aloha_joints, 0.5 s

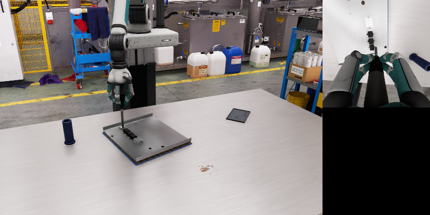R joints 27 44 98 2 34 108, 578 -257 172, 8 -2 -100, -72 -69 -4, 22, tips 0 -21 146, 20 -2 144, 11 15 146, -9 15 145, -18 -5 146. Torso joints 780. Base. Camera 1704 -528 650, -85 35 -40, 38 93 0
[0.468, 0.762, 1.705, 0.030, 0.587, 1.879, 0.14, 0.000, -0.021, 0.146, 0.020, -0.002, 0.144, 0.011, 0.015, 0.146, -0.009, 0.015, 0.145, -0.018, -0.005, 0.146, 0.780, 0.000, 0.000, 0.000]

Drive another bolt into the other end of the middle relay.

[0.394, 0.697, 1.774, 0.058, 0.591, 1.659, 0.16, 0.003, 0.013, 0.119, -0.022, -0.009, 0.117, -0.017, -0.018, 0.109, 0.017, -0.016, 0.109, 0.022, 0.016, 0.102, 0.780, 0.000, 0.000, 0.000]
